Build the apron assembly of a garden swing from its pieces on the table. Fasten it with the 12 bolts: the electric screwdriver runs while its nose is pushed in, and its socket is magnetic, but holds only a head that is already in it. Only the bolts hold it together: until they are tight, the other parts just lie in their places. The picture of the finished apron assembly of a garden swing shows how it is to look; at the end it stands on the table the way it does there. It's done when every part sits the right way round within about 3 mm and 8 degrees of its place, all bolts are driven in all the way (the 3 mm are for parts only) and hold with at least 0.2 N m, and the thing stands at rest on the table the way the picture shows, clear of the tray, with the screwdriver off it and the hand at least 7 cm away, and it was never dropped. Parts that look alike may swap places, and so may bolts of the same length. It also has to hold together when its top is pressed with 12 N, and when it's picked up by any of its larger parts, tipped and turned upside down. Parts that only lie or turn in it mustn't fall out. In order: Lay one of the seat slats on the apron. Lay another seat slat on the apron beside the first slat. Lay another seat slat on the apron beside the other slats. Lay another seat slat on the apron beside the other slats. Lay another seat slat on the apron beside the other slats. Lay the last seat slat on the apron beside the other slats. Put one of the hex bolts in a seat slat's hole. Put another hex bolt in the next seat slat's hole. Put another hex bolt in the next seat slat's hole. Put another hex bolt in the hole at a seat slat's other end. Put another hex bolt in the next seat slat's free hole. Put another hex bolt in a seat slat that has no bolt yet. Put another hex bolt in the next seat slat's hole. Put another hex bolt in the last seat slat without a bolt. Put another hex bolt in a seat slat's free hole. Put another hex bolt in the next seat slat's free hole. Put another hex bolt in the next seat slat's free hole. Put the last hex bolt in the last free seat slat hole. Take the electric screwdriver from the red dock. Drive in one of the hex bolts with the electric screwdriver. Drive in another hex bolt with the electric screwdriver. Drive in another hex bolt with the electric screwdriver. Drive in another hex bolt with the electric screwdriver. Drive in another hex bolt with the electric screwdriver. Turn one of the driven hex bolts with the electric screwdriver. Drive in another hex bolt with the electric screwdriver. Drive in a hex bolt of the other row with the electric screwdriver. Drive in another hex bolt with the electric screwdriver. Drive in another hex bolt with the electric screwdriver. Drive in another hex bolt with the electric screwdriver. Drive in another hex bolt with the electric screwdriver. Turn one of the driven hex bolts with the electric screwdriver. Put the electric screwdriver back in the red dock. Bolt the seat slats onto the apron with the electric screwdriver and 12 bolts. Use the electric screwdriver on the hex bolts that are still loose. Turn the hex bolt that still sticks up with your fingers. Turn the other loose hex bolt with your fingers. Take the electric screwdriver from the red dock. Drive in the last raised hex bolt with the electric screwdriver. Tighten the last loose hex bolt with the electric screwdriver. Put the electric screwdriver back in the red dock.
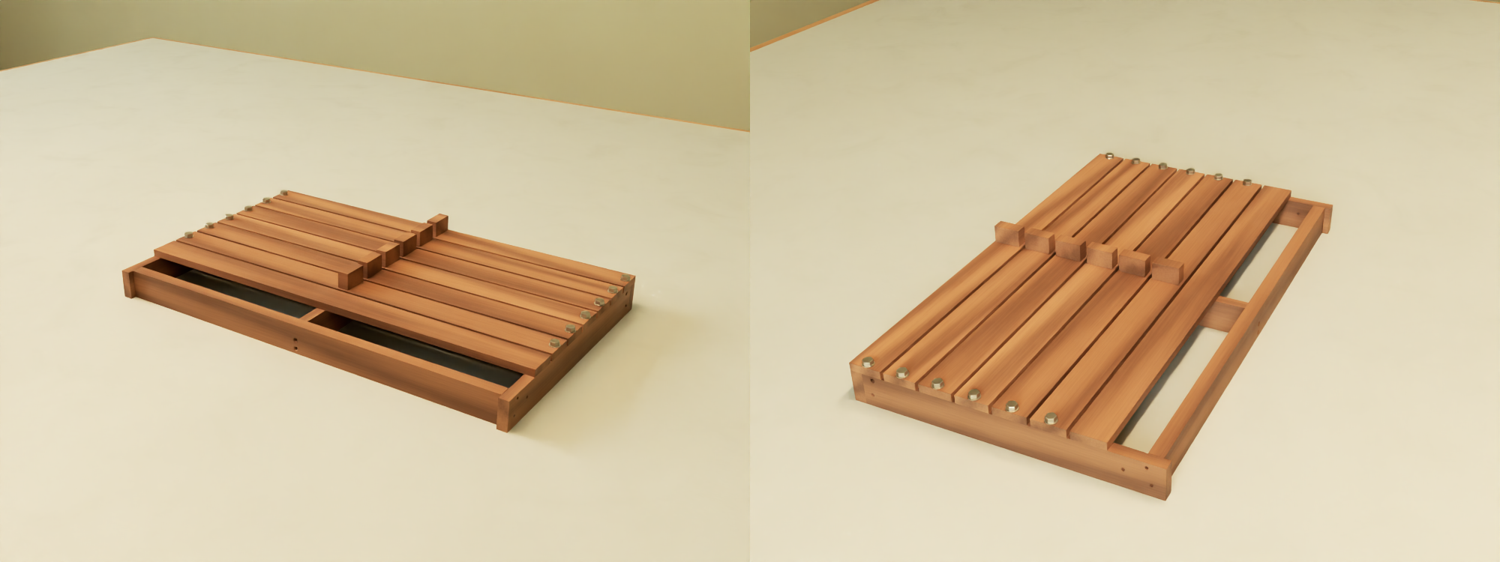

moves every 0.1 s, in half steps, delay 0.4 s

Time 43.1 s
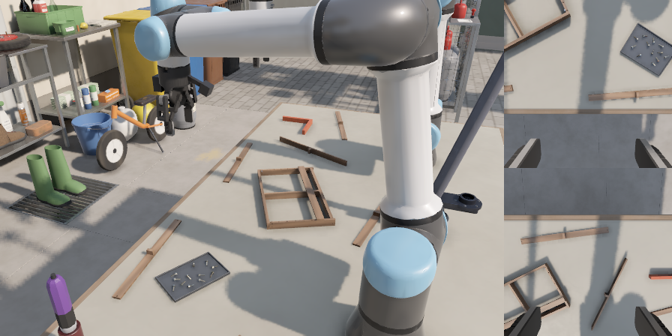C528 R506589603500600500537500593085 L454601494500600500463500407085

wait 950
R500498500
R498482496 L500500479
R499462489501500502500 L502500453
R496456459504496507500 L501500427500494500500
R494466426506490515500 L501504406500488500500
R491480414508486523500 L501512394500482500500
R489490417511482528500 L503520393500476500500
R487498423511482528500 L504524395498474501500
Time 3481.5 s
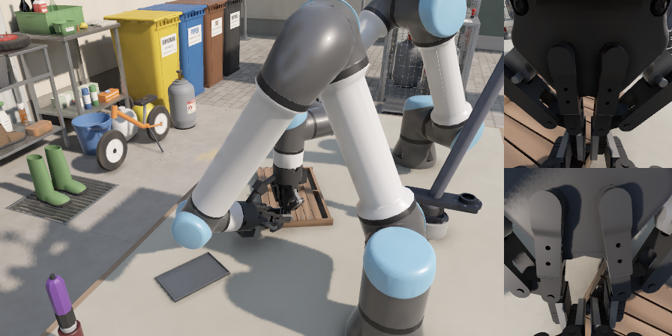C528 R520663489498600500447499585005 L519662488578534552556501417030

hold
hold
hold
hold
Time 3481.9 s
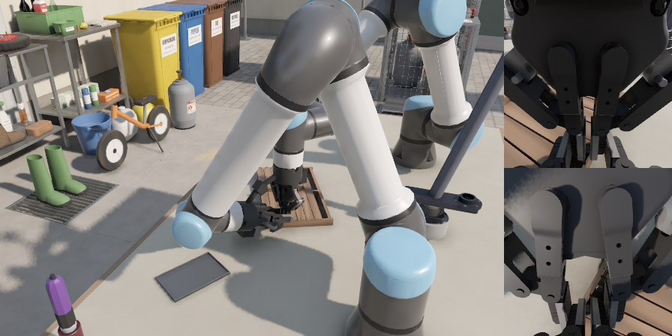C528 R520663489498600500447499585005 L519662488578534552556501417030

hold
hold
hold
hold
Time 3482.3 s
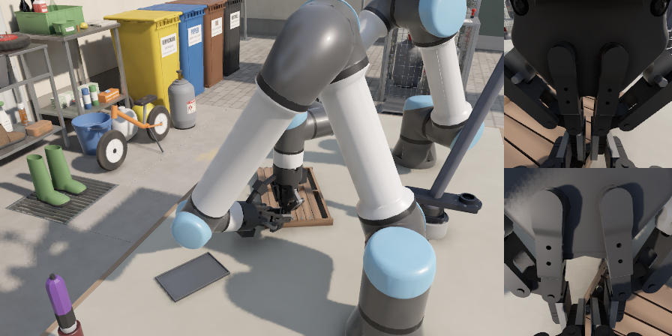C528 R520663489498600500447499585005 L519662488578534552556501417030

hold
hold
hold
hold
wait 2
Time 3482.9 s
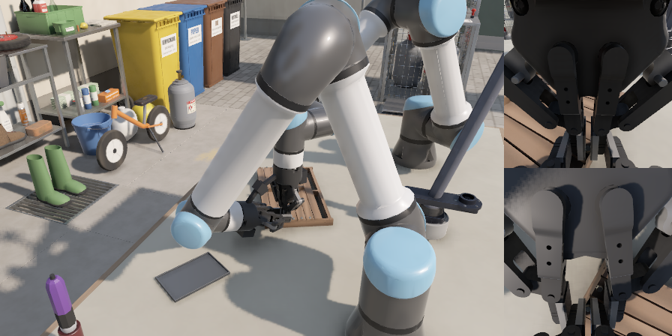C528 R520663489498600500447499585005 L519662488578534552555501417030

hold
hold
hold
hold
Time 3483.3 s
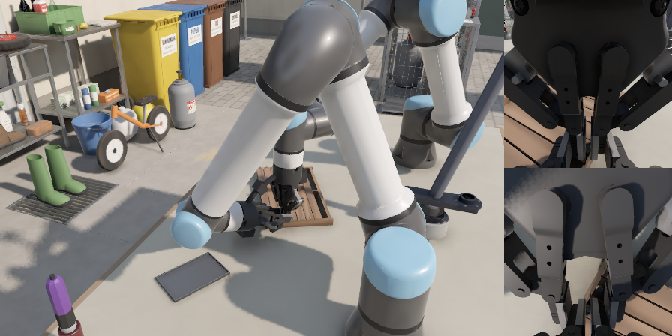C528 R520663489498600500447499585005 L519662488578534552555501417030

hold
hold
hold
hold
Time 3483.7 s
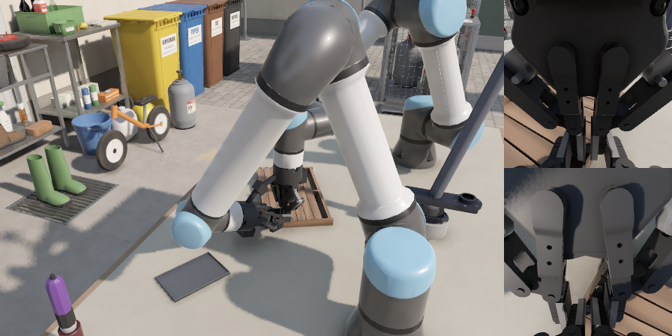C528 R520663489498600500447499585005 L519662488578534552555501417030

hold
hold
hold
hold
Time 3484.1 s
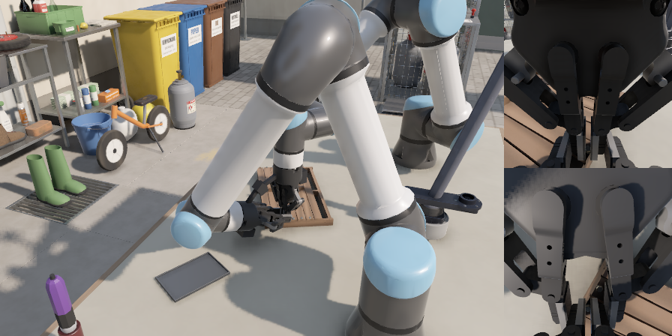C528 R520663489498600500447499585005 L519662488578534552555501417030

hold
hold
hold
hold
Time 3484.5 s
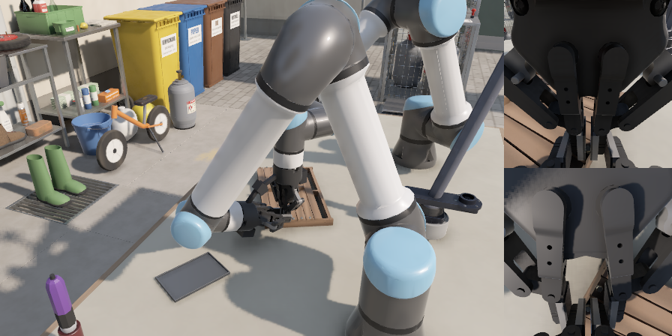C528 R520663489498600500447499585005 L519662488578534552555501417030

hold
hold
hold
hold
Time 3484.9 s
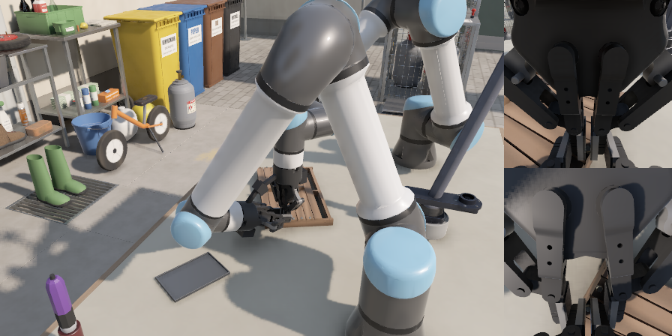C528 R520663489498600500447499585005 L519662488578534552555501417030

hold
hold
hold
hold
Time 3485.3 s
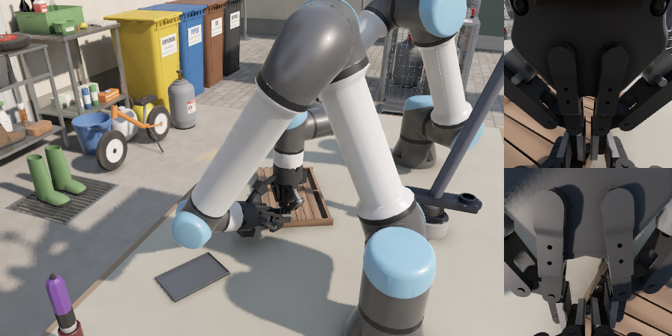C528 R520663489498600500447499585005 L519662488578534552555501417030

hold
hold
hold
hold
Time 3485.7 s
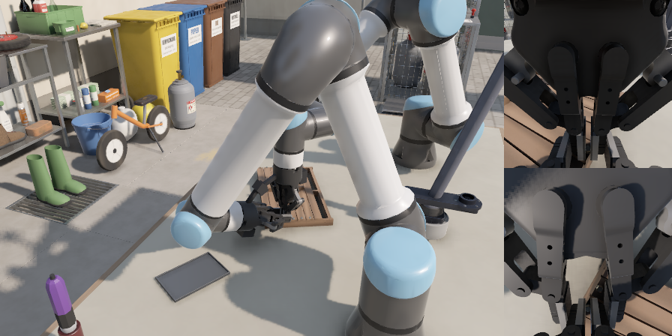C528 R520663489498600500447499585005 L519662488578534552555501417030

hold
hold
hold
hold
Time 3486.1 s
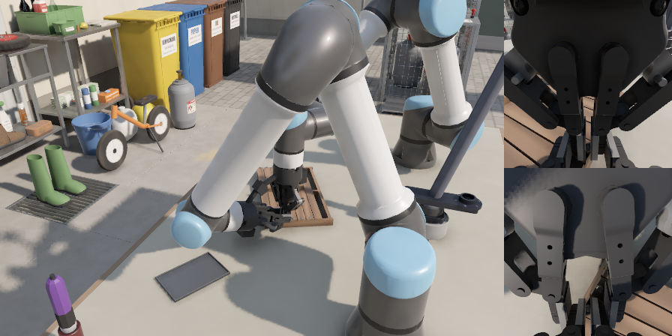C528 R520663489498600500447499585005 L519662488578534552555501417030

R509540504500496496500
R509542504
hold
R509542504501494497500
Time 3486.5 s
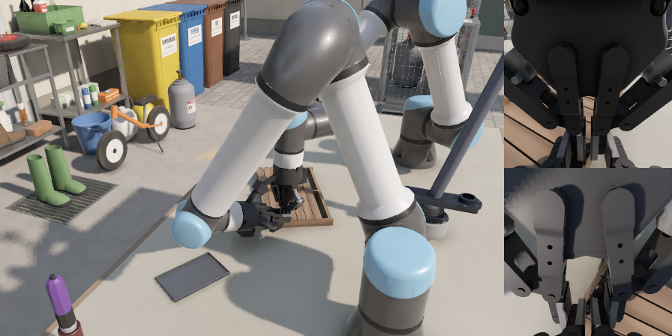C528 R520663489498600500447499585005 L519662488578534552555501417030

hold
hold
hold
hold
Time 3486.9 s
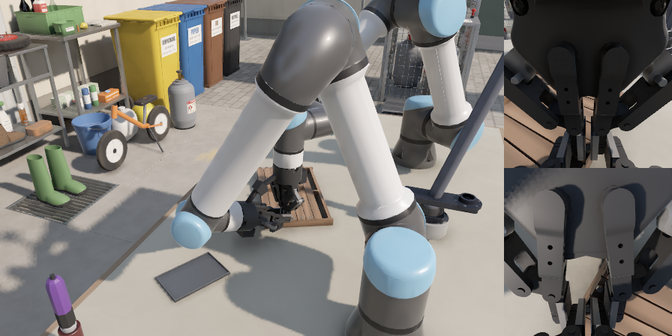C528 R520663489498600500446499584005 L519662488578534552555501417030

hold
hold
hold
hold
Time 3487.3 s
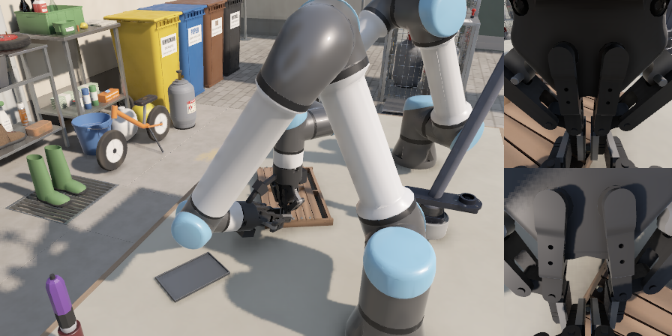C528 R520663489498600500446499584005 L519662488578534553556501417030

hold
hold
hold
hold
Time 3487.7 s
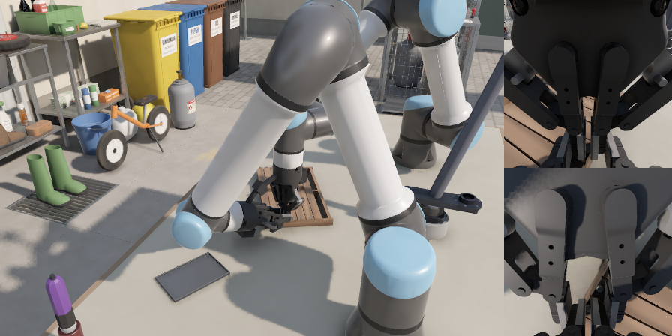C528 R520663489498600500446499584005 L519662488578534553556501417030

hold
hold
hold
hold
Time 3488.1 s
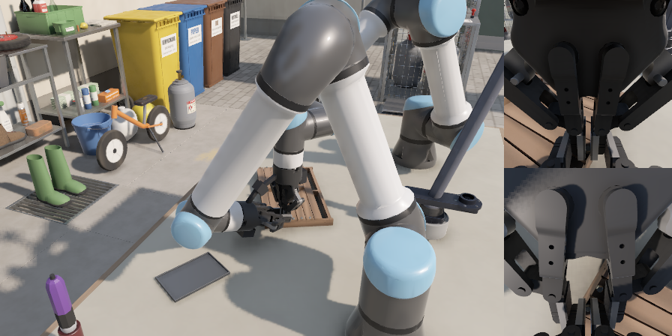C528 R520663489498600500445499584005 L519662488578534552556501417030

hold
hold
hold
hold
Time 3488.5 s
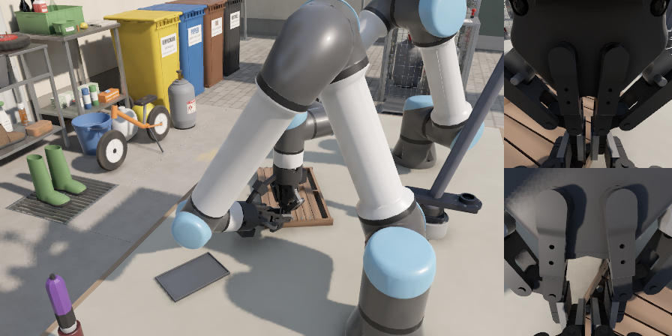C528 R520663489498600500445499584005 L519662488578534552556501417030

R509542504500494496500
hold
R509542504501492497500
hold
